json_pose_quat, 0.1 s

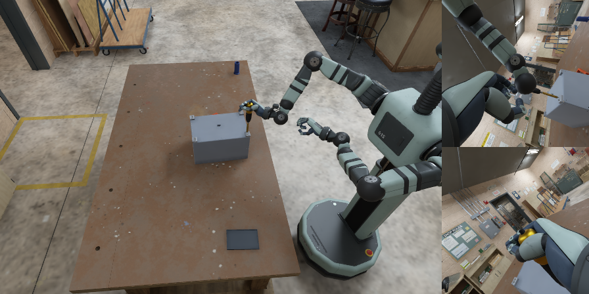R 609 -434 389, 99 0 12, -1 -100 9, 0, tips 13 34 101, 18 37 103, 4 30 100, -10 38 102. L 392 -256 341, 67 -47 -57, -8 72 -69, 6, tips 14 -26 91, 15 -53 92, 5 -37 62, -9 -34 55. Base. Camera 1037 507 1251, -22 -63 -75, -95 33 0
{"right": {"position": [0.609, -0.434, 0.389], "rotation": [0.031, 0.664, 0.030, 0.746], "gripper": 0.000, "thumb": [0.013, 0.034, 0.101], "index": [0.018, 0.037, 0.103], "middle": [0.004, 0.030, 0.100], "ring": [-0.010, 0.038, 0.102]}, "left": {"position": [0.392, -0.256, 0.341], "rotation": [0.321, -0.169, 0.870, -0.334], "gripper": 0.006, "thumb": [0.014, -0.026, 0.091], "index": [0.015, -0.053, 0.092], "middle": [0.005, -0.037, 0.062], "ring": [-0.009, -0.034, 0.055]}, "base": [0.000, 0.000, 0.000]}

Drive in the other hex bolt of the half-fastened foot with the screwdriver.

{"right": {"position": [0.608, -0.435, 0.386], "rotation": [0.031, 0.664, 0.030, 0.747], "thumb": [0.020, 0.053, 0.092], "index": [0.013, 0.008, 0.080], "middle": [0.005, 0.028, 0.098]}, "left": {"ring": [-0.008, -0.034, 0.055]}}
